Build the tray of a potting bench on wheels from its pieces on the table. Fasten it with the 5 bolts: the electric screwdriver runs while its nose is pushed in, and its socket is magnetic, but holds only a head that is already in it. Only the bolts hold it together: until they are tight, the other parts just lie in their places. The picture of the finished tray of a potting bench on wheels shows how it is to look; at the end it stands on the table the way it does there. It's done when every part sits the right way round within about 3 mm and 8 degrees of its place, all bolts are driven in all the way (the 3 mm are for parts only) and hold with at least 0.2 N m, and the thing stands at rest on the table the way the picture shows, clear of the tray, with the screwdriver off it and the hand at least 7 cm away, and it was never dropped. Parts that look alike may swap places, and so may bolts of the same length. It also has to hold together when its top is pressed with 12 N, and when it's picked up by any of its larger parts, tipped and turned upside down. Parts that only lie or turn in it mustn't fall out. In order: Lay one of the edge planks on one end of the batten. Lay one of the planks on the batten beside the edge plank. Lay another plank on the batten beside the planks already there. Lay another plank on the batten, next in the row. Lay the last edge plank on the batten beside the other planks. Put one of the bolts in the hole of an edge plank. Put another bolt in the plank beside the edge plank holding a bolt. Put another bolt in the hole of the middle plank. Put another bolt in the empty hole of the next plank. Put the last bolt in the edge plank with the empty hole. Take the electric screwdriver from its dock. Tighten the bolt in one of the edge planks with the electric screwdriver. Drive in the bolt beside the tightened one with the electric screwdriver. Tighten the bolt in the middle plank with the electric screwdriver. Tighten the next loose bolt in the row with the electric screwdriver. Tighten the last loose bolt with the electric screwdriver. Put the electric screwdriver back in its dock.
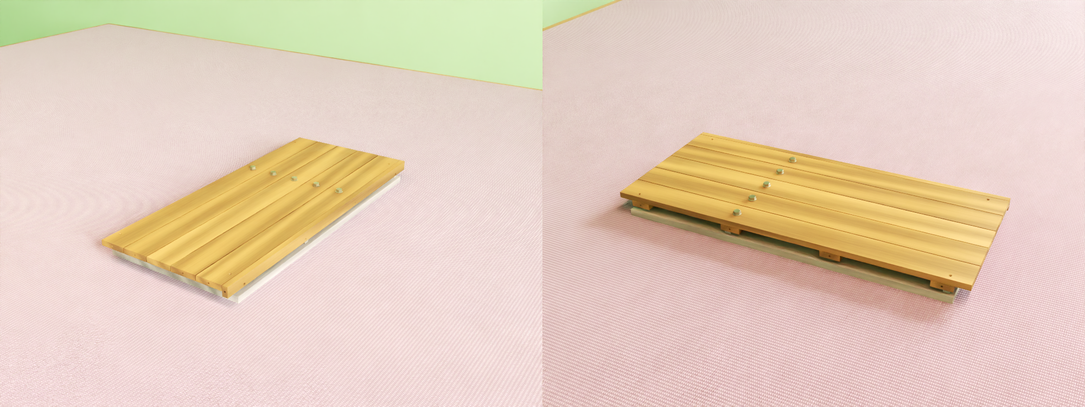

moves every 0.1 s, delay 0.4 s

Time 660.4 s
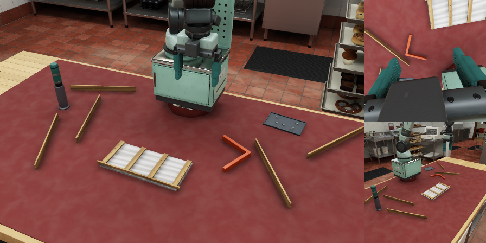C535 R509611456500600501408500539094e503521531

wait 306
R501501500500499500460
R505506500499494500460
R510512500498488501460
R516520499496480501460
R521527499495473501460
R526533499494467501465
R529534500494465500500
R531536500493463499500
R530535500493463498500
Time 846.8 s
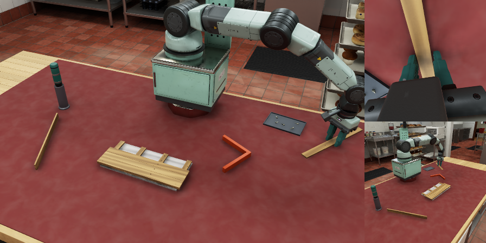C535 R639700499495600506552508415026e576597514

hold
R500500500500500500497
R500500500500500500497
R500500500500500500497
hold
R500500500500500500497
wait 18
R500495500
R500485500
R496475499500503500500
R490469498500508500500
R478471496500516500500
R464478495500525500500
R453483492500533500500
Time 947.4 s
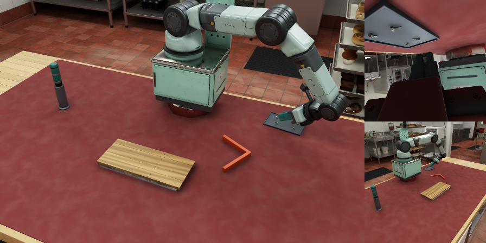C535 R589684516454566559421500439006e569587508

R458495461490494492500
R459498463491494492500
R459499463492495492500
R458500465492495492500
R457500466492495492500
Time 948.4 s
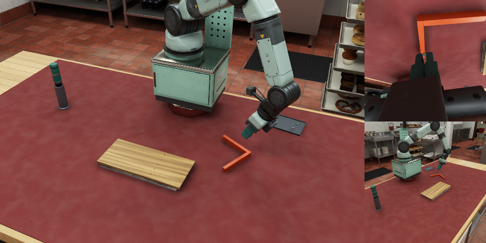C535 R546680479469591527435501424006e540558499

R448500481492495490500
R449501484493494490500
R449501486493494490500
R450500487493495490500
R449499487493495489500
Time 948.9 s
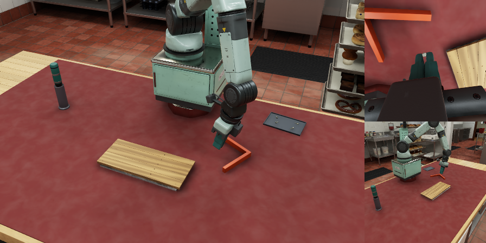C535 R523680468483598513442500419006e519550496

R450499486493494489500
R449499485494494489500
R450500484494494489500
R453502483494495489500
R460508485495495490500
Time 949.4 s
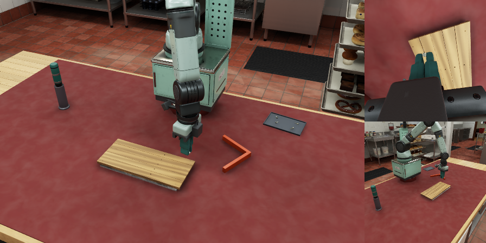C535 R496680461501600500451501413006e488548496

R469515488496496492500
R483519493497498495500
R491518497
R498511500
R500505500500500500500
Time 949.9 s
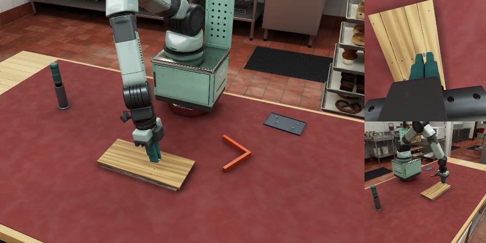C535 R475683453520598492459501409006e453558503

hold
hold
hold
hold
hold
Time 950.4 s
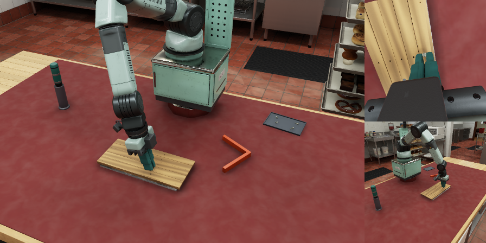C535 R473689453522597491460500408006e450564502

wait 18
R499500501
R498502502
R497504502
R496506502
R496506502
R497506502
R498506501
R499505500
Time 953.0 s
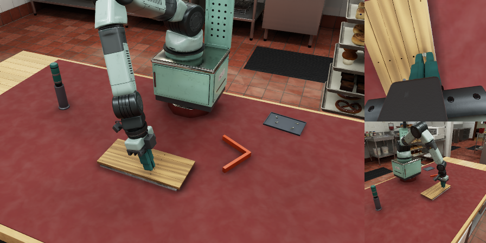C535 R472690453522597491460501408006e449564502

R499504500
R500503500
R500503500
R500502500
R500502500
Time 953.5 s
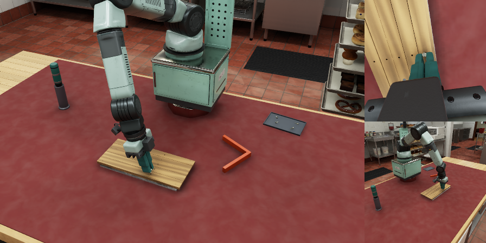C535 R471692454522597491460501408006e448566502

hold
R500502500
hold
R500502500
hold
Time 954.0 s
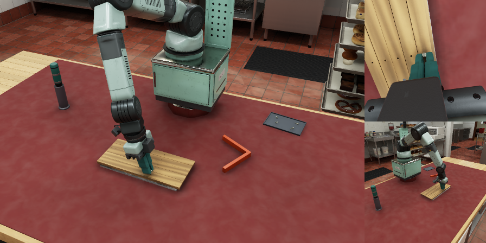C535 R471694454522597491460500408006e448567501

R500501500
hold
hold
hold
hold
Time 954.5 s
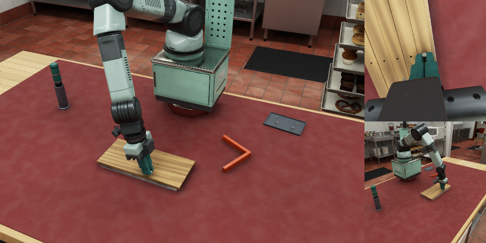C535 R471695454522597491460501408006e448568501

hold
hold
hold
R500500500500500500515
R500500500500500500506
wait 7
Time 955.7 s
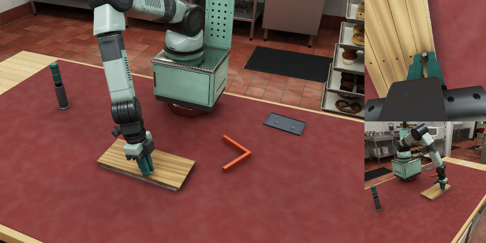C535 R471695454522597491460500408012e448568501

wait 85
R501496500
R503487501
R510479505501502502520
R524478512503505505500
R538482518504507507500
R545487522505509508500
R547491523505509509500
R548493521506510509500
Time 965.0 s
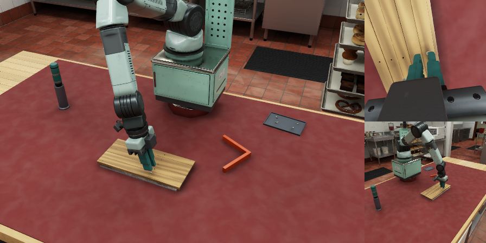C535 R475688456519598492457501410022e454560501

R549494520506510509500
R550496520507511510500
R550498519508511510500
R552499518509511510500
R551499517509511509500
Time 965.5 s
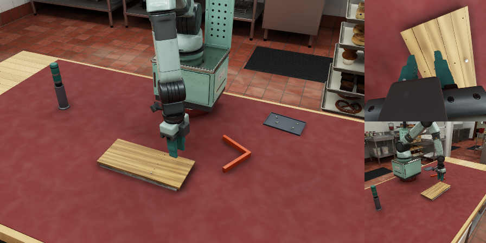C535 R499683467502600499442501419032e492547496

R552499518509512509500e546509505
R551499519510512509500
R551499522511512508500
R549498525511512508500
R548498530511513507500
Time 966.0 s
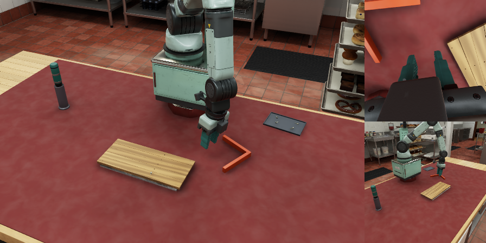C535 R528682478485597517425500434032e524549498

R548498533512513507500
R545499535512512506500
R545499538513512506500
R543499539513513505500
R541500539512513504500
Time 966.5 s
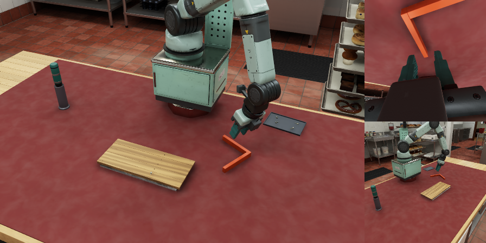C535 R551681490478590537413500451032e540556500

R541500541512512504500
R539501542513512503500
R539502544513512502500
R537505545513512502500
R534508543512511502500
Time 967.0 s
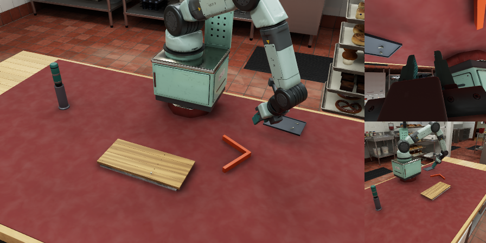C535 R575680513482576562404499472032e551565501

R528512539511510501500e513524500
R523518531508509500500
R516521521506506500500
R508521511
R502515504
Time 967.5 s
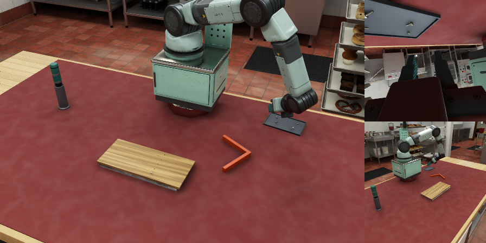C535 R591683533492561579400499490032e558577501

R500508501500501500500
hold
hold
R500500499
hold
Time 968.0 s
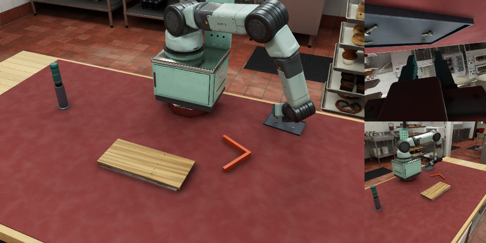C535 R596692539496557582400499496032e561586500

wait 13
R500500500500500500482
R499502500
R498504499500500499500
R498506499
R499506499
R500506500
R500506500
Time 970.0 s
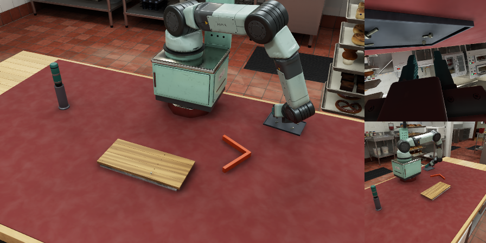C535 R595692539496557582400500496016e561587500

R500505500
R500504500
R500503500
R500503500
hold
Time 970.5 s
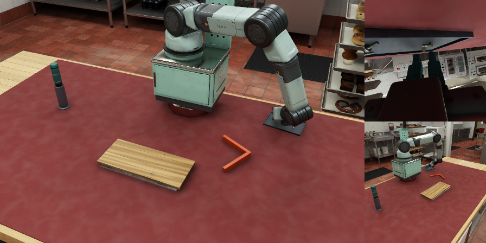C535 R595696539497557582400500496014e561590499

R500502500
hold
R500501500
R500500500
hold
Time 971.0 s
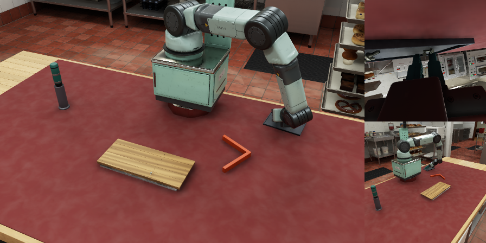C535 R595697539497557582400500496014e561591499

hold
hold
hold
hold
hold
R500500500500500500486
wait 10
